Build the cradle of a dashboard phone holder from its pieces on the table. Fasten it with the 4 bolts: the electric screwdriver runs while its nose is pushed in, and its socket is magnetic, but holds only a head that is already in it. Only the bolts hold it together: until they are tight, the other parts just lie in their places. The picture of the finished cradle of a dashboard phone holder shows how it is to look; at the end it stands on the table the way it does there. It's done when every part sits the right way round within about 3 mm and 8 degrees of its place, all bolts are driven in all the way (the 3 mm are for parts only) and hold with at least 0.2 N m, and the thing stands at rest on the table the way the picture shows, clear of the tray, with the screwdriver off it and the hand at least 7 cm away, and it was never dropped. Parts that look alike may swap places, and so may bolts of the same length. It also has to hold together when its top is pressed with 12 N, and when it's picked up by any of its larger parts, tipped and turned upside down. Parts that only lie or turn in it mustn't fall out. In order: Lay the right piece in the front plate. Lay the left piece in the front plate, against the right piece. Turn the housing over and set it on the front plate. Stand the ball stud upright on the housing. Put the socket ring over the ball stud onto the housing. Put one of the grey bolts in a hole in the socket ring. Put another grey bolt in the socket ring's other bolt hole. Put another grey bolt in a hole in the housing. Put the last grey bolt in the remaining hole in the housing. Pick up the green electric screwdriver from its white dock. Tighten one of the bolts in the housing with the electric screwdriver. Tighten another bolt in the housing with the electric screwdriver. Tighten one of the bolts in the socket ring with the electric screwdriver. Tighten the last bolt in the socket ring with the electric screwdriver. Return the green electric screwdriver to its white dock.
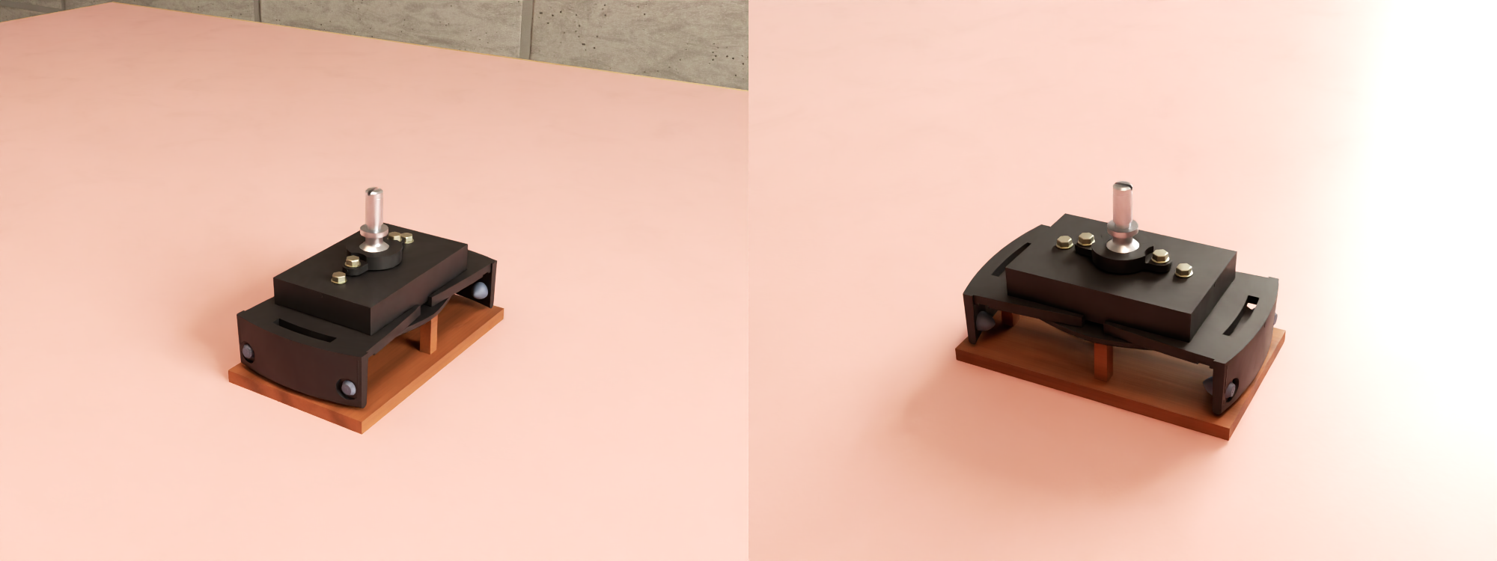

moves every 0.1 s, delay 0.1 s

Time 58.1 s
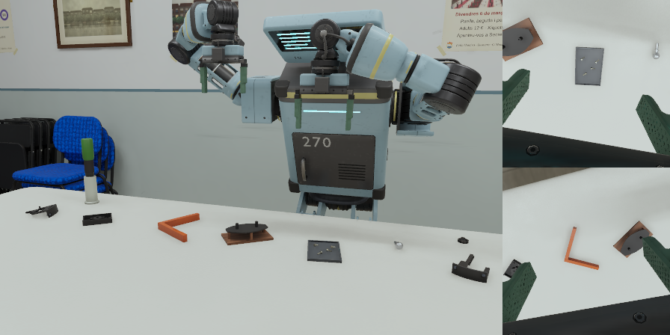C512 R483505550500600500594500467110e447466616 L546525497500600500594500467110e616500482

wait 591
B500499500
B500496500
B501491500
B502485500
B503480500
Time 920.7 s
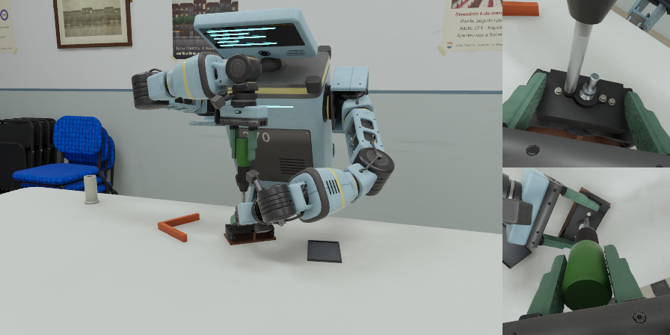C512 R497544499499600499415500553037e432503538 L501585503473546585596500530080e578552500

R500505499
hold
hold
R500504500
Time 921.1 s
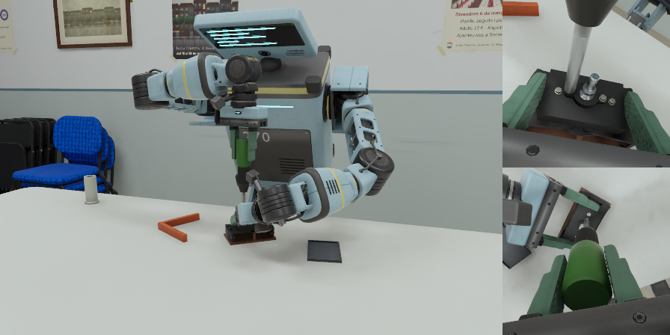C512 R497545499499600499415500553037e432503538 L501585503473546585596500530080e578552500

hold
hold
R500504499
hold
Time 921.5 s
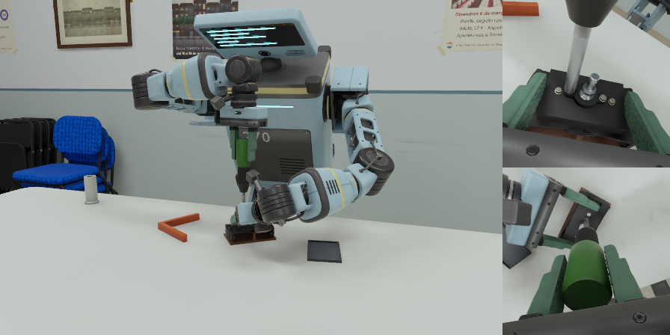C512 R497545500499600499415500553037e432503538 L501585503473546585595500530080e578552500

Re501510498
hold
hold
R500504499
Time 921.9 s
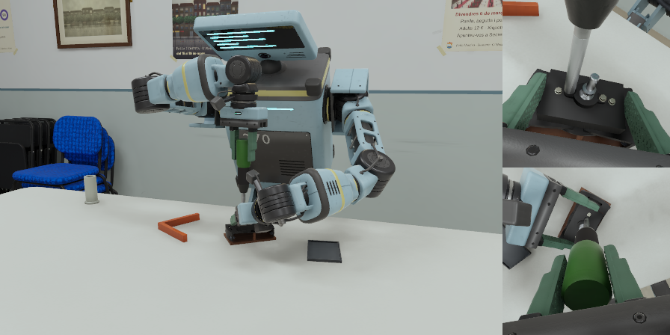C512 R497545499499600499415500553037e432505537 L501585503473546585595500530080e578554500

L500505500
hold
hold
R500505500 L500506500
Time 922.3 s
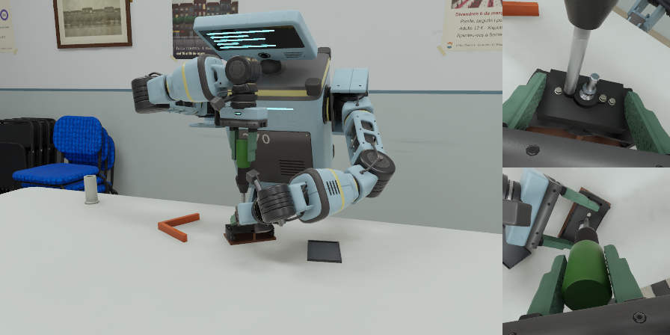C512 R497545499499600499415500553037e432506537 L501585503473546585595500530080e578554500

hold
hold
hold
R500505499
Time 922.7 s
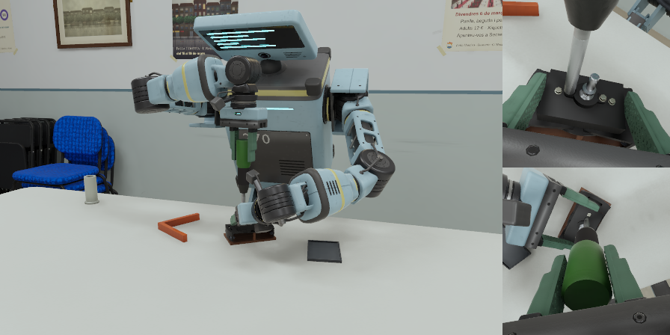C512 R497545500499600499415500553037e432506537 L501585503473546585595500530080e578554500

hold
hold
hold
hold
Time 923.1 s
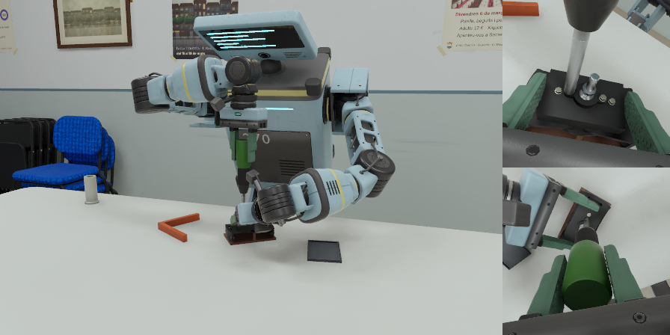C512 R497545499499600499415500553037e432506537 L501585503473546585595500530080e578554500

R500505499
hold
hold
hold
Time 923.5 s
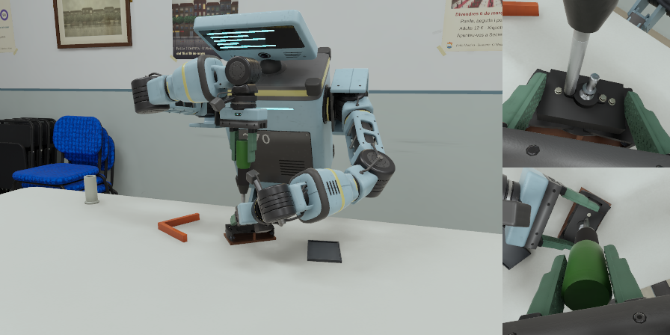C512 R497545499499600499415500553037e432506537 L501585503473546585595500530080e578554500

R501505500
hold
R500505499
R500505499
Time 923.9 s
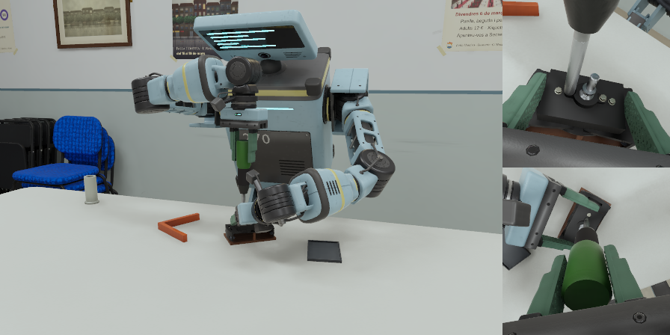C512 R497546500499600499415500553037e432506537 L501585503473546585595500530080e578554500

hold
hold
hold
R500505499
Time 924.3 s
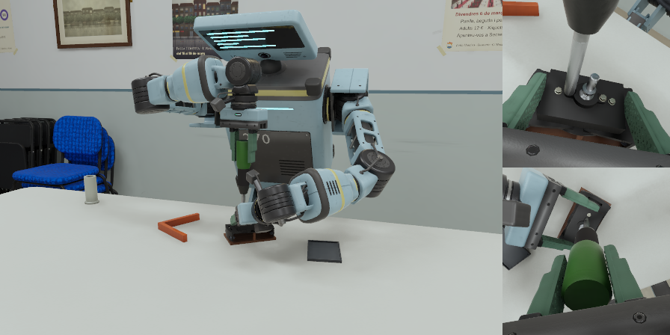C512 R497546499499600499415500553037e432506537 L501585503473546585595500530080e578554500

hold
hold
hold
hold
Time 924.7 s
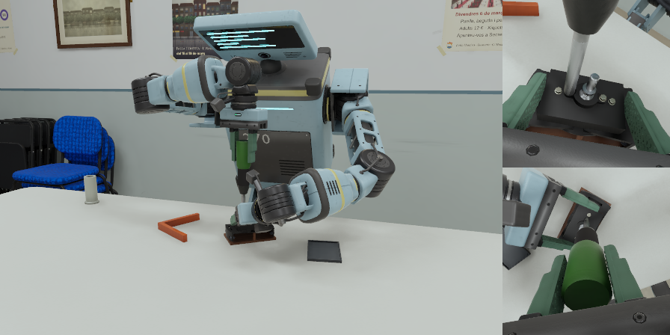C512 R497546499499600499415500553037e432506537 L501585503473546585595500530080e578554500

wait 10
Re501512499
hold
hold
hold
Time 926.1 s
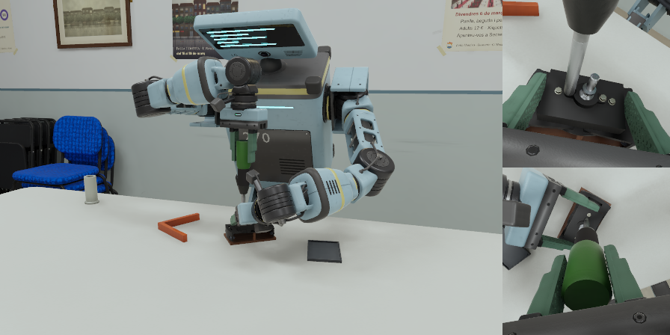C512 R497546499499600499415500553037e433508537 L501585503473546585595500530080e578553500

hold
hold
hold
hold
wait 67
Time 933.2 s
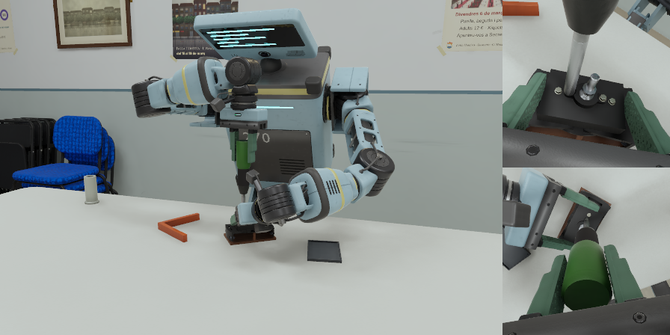C512 R497546499499600499415500553037e433508537 L501585503473546585595500530080e578553500

hold
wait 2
R500504500
R500502500e499496501
R500497500e499487502
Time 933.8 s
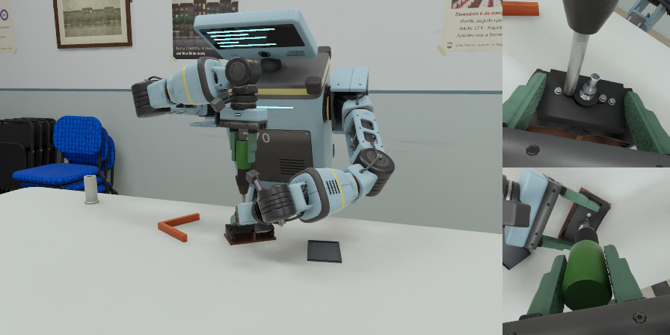C512 R497545500499600499415500553037e432507537 L501585503473546585595500530080e578552500

R501491500e500480502 Le501503500
R501482500e501474503 L500507500
R501471501 Le501504500
R495469502e497472507 L500506500
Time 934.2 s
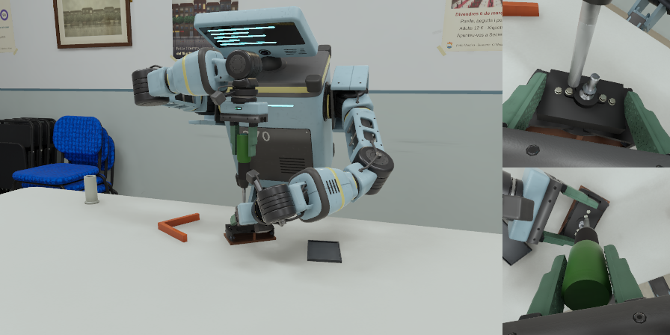C512 R498537500500600499415500553037e433498538 L501585503473546585596500530080e577552501

R487476507500501500500e488471512
R476476512497503499500
R466490520497504499500 L500505501
R458497525497505499500
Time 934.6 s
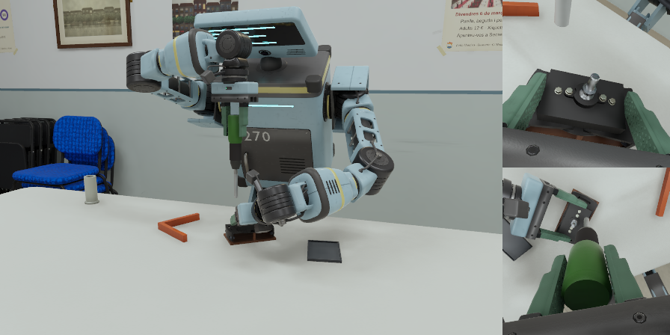C512 R488530506500600496417502556037e422490545 L501585503473546585596500530080e578552500

R456500527496507499500
R455501529496509499500 L500506500
R454500529495510499500e457503542
R454499528495512500500
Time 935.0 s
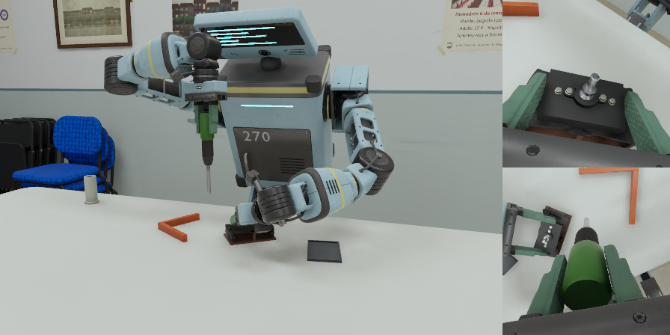C512 R468530518501599489425508566037e402492562 L501585503473546585595500530080e578552500

R453498528495514500500
R453498527495516500500 L500505501
R452500528496518500500
R452499528496520500500
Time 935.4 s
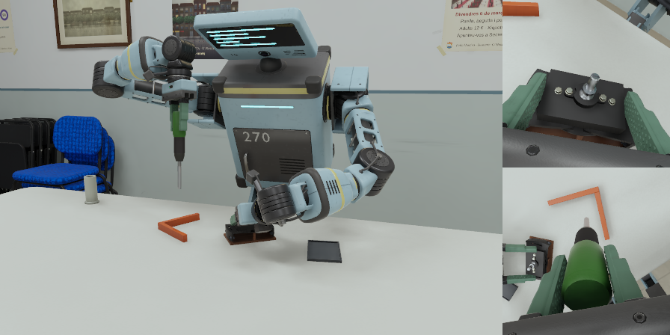C512 R447530531498598481443514581037e388496584 L501585503473546585595500530080e578553500

R453496529496521500500e481507557
R451495530497523500500
R448497530498526499500 L500506500
R448498529499528498500
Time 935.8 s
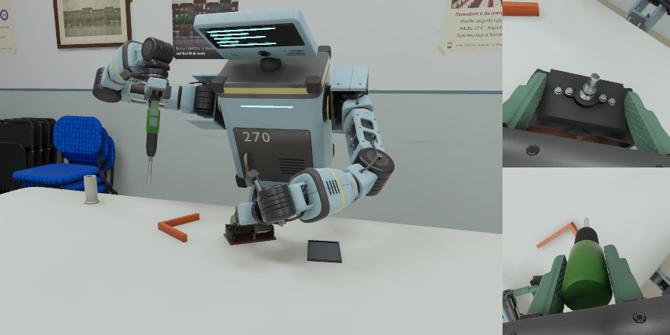C512 R425529544491597478475519595037e381501610 L501585503473546585595500530080e578553500

R451497530500528498500
R452496530501529497500
R453496529502530496500
R452498529503531496500
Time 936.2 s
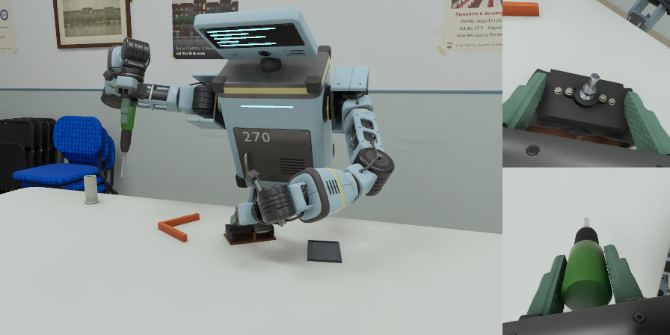C512 R404527558487598484520518596037e382507630 L501585503473546585595500530080e578553500

R451500528503532495500
R458501524503527495500
R470500519502519496500
R478499514502514498500
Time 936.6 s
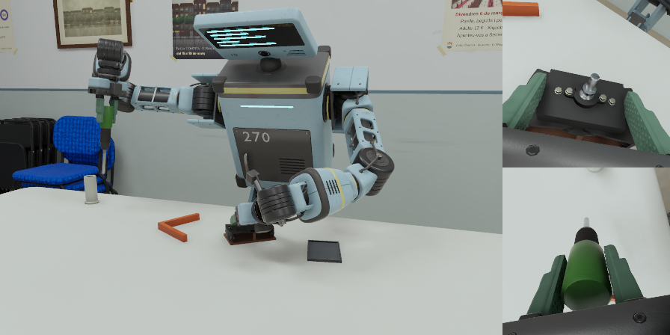C512 R387528570490599492557512582037e384510641 L501585503473546585595500530080e578553500

R480499512502514498500
R479500513501514497500
R474502518502518496500e506497515
R469504523503524494500 Le501502500
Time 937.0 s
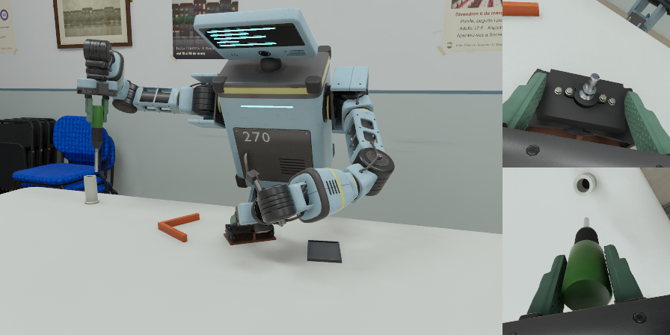C512 R377528576494600497575507566037e386510646 L501585503473546585595500530080e577552501

R472508521502522495500e507495516
R480513515502516497500
R488518506501509498500e506493512 L501505500
R496526501
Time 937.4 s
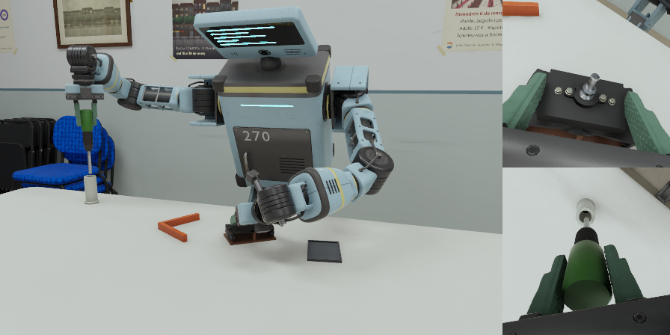C512 R367534583500600500589500545037e389508651 L501585503473546585595500530080e578552500

R499529500
R500530500
R501528500 L500506500
R502525499500500500500
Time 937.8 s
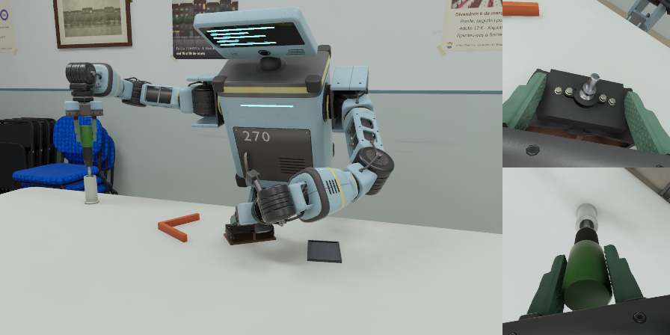C512 R367548584500600500589500545037e391507655 L501585503473546585595500530080e578552500

R501518499
R500510499
R500504499
hold
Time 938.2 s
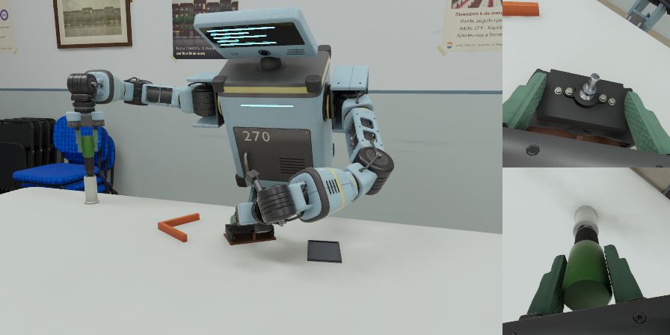C512 R367554583500600500590500544037e391507656 L501585503473546585595500530080e578552500

hold
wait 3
R499500499
R499502499
R500503499
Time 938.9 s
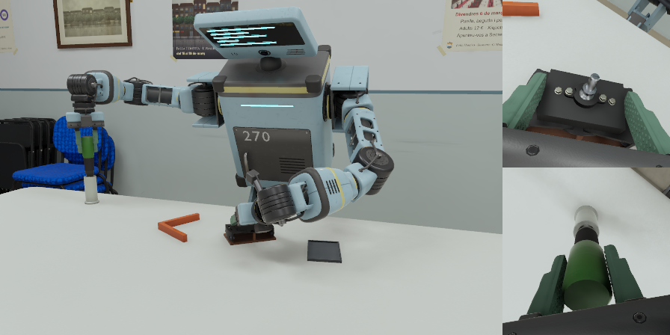C512 R367554583500600500590500545037e391507656 L501585503473546585595500530080e578552500

R500503500
R500503500
R500502500
R500502499
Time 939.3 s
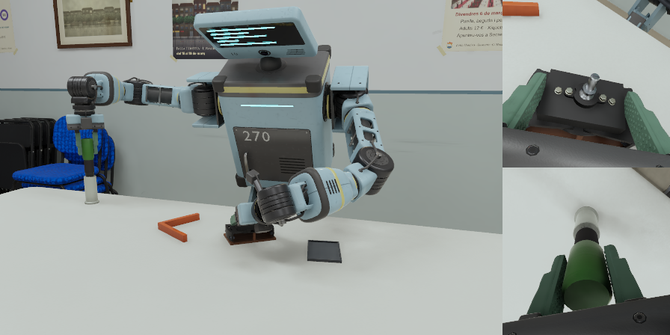C512 R367555583500600500590500545037e391507656 L501585503473546585595500530080e578552500

R500499499
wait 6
L501505501
L501503501
L500502501
hold
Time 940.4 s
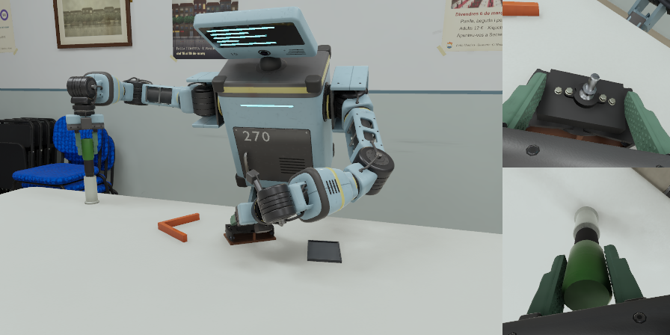C512 R367555583500600501590500545037e391507656 L501585503473546585595500530080e578552500

L500501500
hold
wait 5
Le497510506
R501500500499500500533 L501501500499500499515
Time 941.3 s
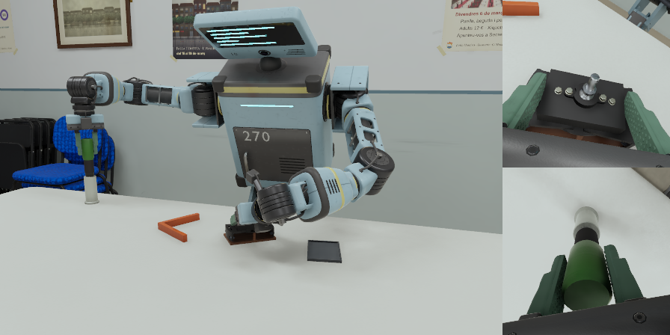C512 R367555583500600501590500545037e391507656 L501585503473547584595500530080e577554501

hold
L500500500500500500500
hold
hold
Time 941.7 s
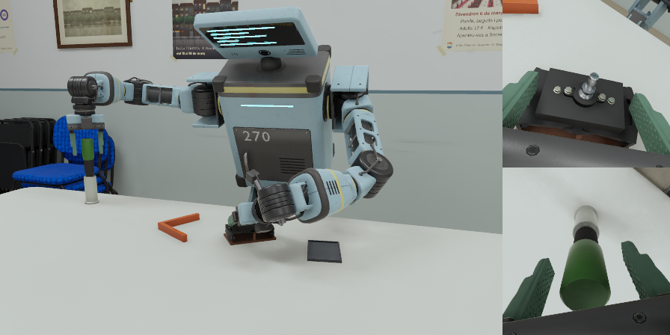C512 R367555583500600500590500545070e392506656 L501586503474547584595500530095e577555502

hold
L500500500
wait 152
R499497500 L500498500
R499493500 L500496499
R499487500 L501493497
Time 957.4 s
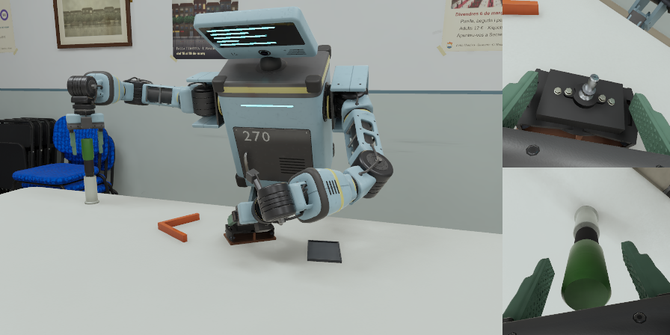C512 R367554583500600500590500545070e391506656 L501585502474547584595500530095e577554502

R499480500 L501489495
R499474500 L502485492
R500471500 L504483489
R501472500 L507481485499500500500
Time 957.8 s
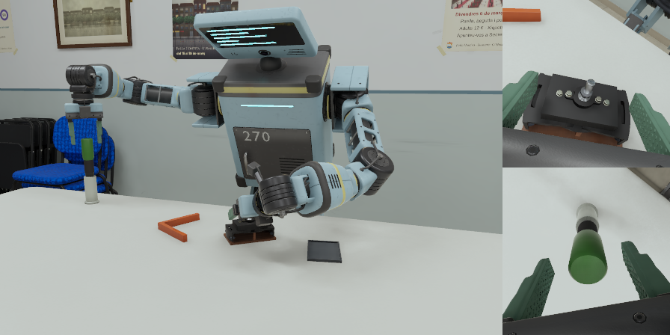C512 R367543583500600500590500545070e391506655 L502579499474547584595500530095e577551500

R501475501 L511478481497500499500e504481490
R501482500 L517478481491500497500e516473487
R501489499 L524478484484500495500
R501494500 L535481487475500492500
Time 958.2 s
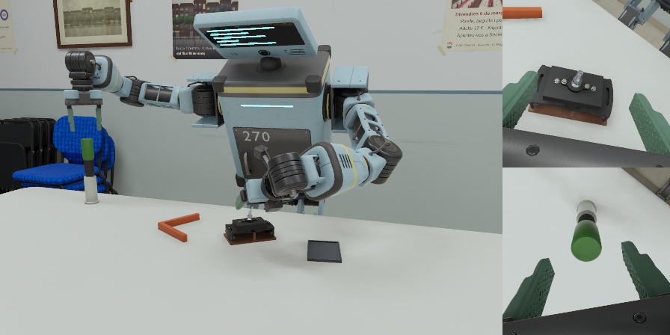C512 R367535583500600500590500545070e389506653 L509569491476559577595500530095e584541495

L546485488468500489500
L549495488465500488500
L548506487463501488500
L544514488466501489500e542484509
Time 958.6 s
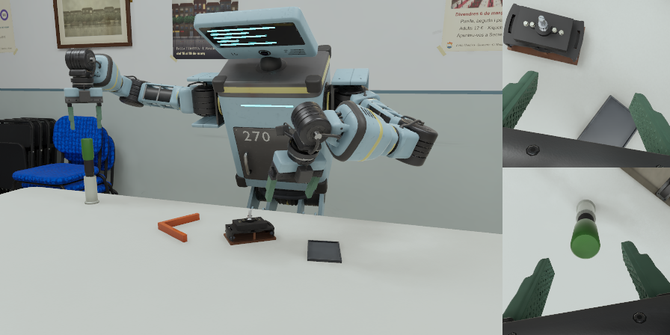C512 R367534583500600500590500545070e389506652 L530567485489593535595500530095e605531495

L539517490471500491500
L528515492478500493500
L517510495486500495500
L507505497493500497500
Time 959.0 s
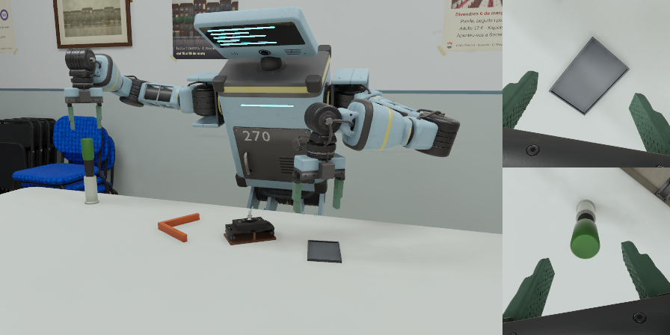C512 R367534584500600500590500545070e389506653 L543573482499600501595500530095e617529499

L502502499
hold
hold
hold
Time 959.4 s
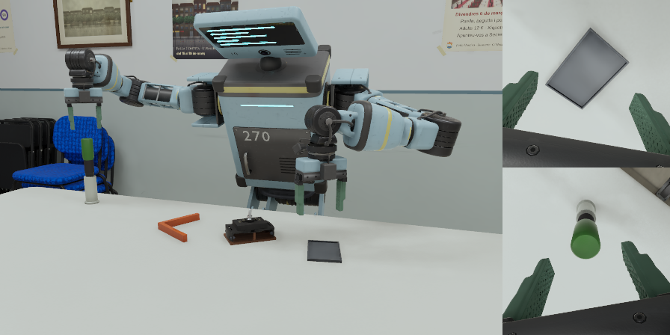C512 R367534583500600500590500545070e389506652 L543573481501600499595500530095e617529499

hold
hold
hold
hold
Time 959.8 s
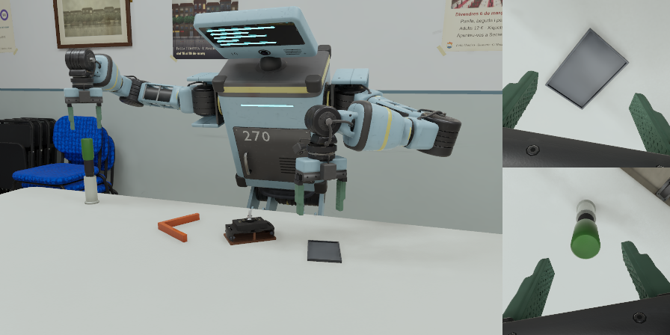C512 R367534583500600500590500545070e389506652 L543573482501600499595500530095e617529499

hold
hold
hold
hold
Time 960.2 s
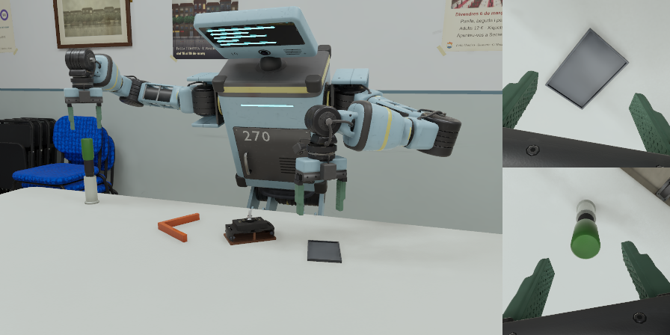C512 R367534583500600500590500545070e389506652 L543573482501600499595500530095e617529499

done
